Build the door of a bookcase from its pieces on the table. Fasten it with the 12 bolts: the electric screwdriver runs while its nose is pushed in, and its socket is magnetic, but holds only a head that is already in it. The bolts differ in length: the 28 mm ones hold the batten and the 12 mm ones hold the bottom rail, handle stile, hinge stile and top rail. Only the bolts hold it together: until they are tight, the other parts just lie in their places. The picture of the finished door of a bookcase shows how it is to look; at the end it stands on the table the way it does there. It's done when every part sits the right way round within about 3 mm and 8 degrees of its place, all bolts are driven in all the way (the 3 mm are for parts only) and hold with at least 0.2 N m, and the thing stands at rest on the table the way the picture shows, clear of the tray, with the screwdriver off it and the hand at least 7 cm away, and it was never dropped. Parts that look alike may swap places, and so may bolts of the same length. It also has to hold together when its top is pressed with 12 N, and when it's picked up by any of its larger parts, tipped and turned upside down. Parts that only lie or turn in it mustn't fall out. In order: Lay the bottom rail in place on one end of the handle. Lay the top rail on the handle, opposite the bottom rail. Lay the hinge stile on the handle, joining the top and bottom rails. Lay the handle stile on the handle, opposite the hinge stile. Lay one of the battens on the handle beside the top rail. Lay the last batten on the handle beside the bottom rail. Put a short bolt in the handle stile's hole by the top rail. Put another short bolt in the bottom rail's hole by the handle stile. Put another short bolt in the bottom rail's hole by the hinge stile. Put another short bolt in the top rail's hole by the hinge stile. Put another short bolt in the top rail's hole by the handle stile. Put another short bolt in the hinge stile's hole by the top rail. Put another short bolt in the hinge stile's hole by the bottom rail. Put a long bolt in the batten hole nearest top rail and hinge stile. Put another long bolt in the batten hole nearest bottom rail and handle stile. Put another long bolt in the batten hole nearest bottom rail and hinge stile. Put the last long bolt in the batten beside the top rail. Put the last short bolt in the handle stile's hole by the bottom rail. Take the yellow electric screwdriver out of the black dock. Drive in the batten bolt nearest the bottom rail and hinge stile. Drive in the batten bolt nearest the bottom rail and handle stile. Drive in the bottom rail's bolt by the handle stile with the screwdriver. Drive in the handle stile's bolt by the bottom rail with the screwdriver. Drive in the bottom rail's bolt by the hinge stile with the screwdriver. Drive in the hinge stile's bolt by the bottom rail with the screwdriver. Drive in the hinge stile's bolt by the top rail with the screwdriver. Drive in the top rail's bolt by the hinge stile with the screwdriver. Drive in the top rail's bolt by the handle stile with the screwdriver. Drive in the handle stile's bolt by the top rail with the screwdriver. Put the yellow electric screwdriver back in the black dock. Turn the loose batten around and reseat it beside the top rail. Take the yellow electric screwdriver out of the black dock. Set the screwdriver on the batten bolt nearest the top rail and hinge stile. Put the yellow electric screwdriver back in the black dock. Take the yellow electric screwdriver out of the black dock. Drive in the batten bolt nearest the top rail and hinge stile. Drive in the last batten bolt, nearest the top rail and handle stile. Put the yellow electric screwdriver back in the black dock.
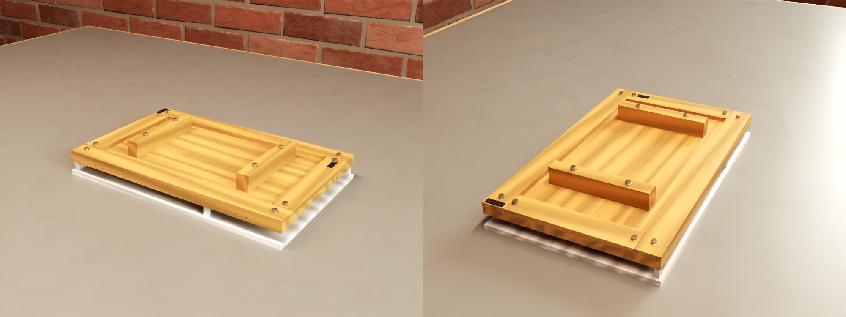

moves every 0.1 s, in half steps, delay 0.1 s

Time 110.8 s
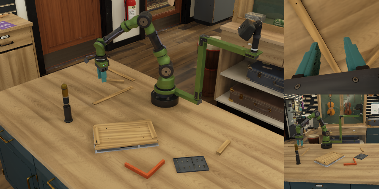C530 R443741703500600500449500586046e505640689

R561564494500474500500
R554562494500478500500
R541558495500484500500
R527550496500488500500
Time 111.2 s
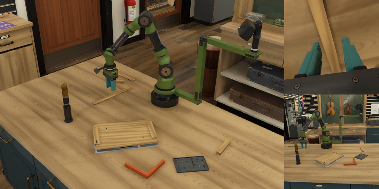C530 R455755701500600500434500575041e506639689

R515538500
R506528500
hold
R500504500
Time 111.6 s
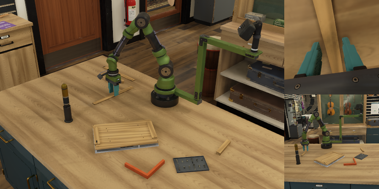C530 R458762701500600500432500573041e502641690

hold
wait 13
R500502500
R500504500
R500506500
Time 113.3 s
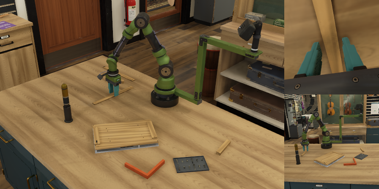C530 R458763701500600500432500573041e501641690

R500506500
R500508500
R500508500
R500506500
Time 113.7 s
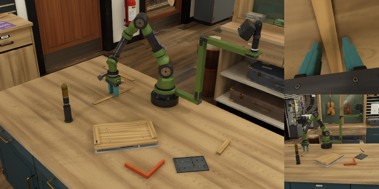C530 R458764701500600500432500573041e500642690

hold
hold
R500500500500498500460
hold
hold
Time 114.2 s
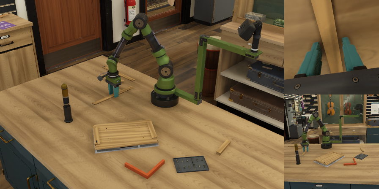C530 R458765701500600500431500573041e499642690

hold
hold
hold
hold
hold
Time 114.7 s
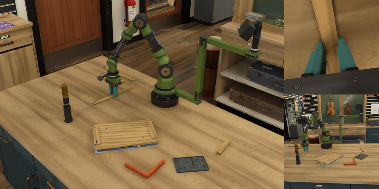C530 R458765701500600500431500572026e499642690

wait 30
R500496500
R500490500
R500482500
R501478498500498500500
R502476490500492500500
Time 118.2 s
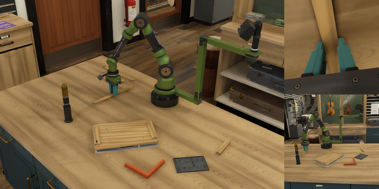C530 R458763701500600500431500572026e501641690

R506480481500484500500
R507486471500476500500
R510490463499468497500
R514492458499464497500
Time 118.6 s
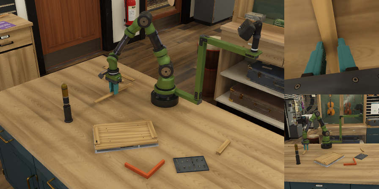C530 R459758697499600500423499564026e506639689

R515494457500462500500e518492499
R513496456499462502500
R513496458500462500500
R513494456500462500500
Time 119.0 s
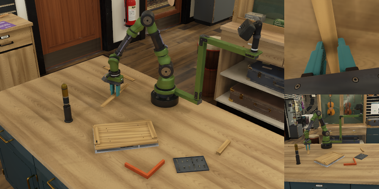C530 R462757688500600500409500540026e509638688

R513494456498462499500
R515496457498464499500
R515496457500464500500
R513494456500462500500
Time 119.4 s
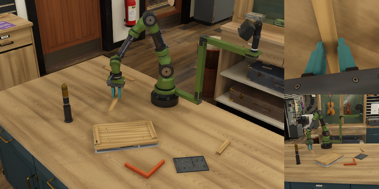C530 R465756679500600500401500513026e512637686

R513494456500462500500
R513496456500462500500
R515496457500462500500
R515496457500462500500
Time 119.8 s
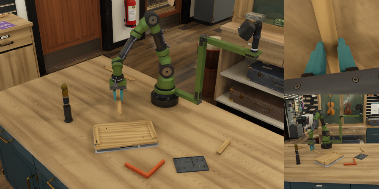C530 R468755669500600500401500485026e514636683

R515496457498462499500
R513496456498462499500
R513494456500462500500
R515494457500462500500
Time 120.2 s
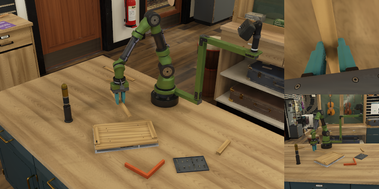C530 R471754660500600500410500457026e515636682

R513494456500462500500
R513494456500462500500
R513494458500462500500
R513496458500462500500
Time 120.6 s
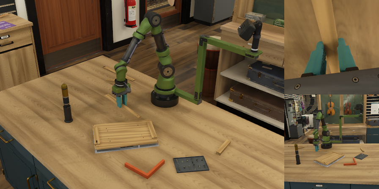C530 R474753650500600500426500433026e515636680

R513496456498462499500
R513494456498462499500
R515494457500462500500
R515494457500464500500
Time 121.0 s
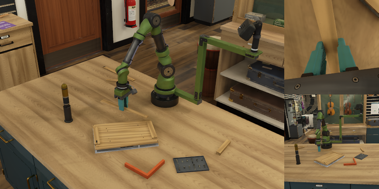C530 R477751641500600500448500415026e514637678

R513494456500464500500
R513496456500462500500
R513496456500462500500e484506491
R514496458500462500500
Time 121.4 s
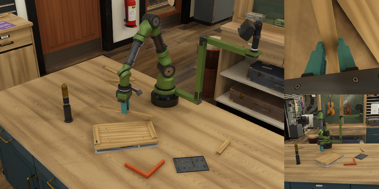C530 R480750631500600500474500404026e513638675

R513494458498462499500
R513494458498462499500
R514496460500466500500
R512498466499472502500
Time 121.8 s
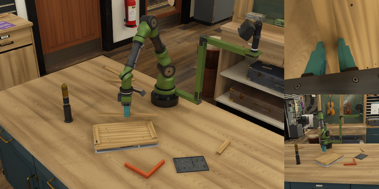C530 R483749622500600500502500400026e510639673

R508498475500478500500
R503498486500488500500
hold
hold
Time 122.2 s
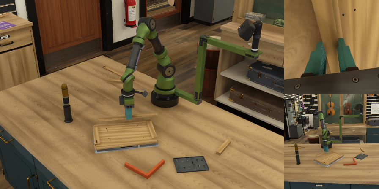C530 R484749616500600500518500402026e508640670

hold
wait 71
R494504500
R486510499
R475516497
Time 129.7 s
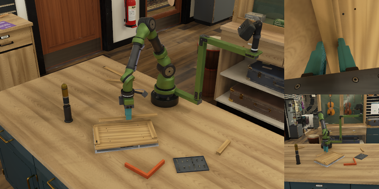C530 R483749616500600500518500402026e508640670

R470522494
R470524494
R472524495
R482518497
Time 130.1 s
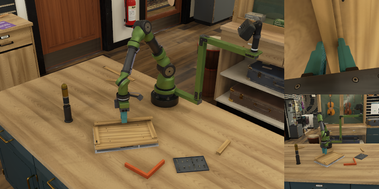C530 R477754615500600500518500402026e502643668

R492512499500498500500
R498506499
hold
hold
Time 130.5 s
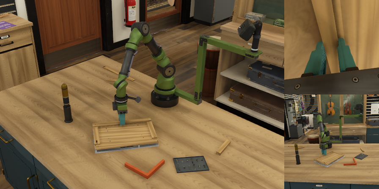C530 R476756615500600500519500402026e499645666

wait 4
R500502500
R503502499
R503504499
R501504498
R500504500
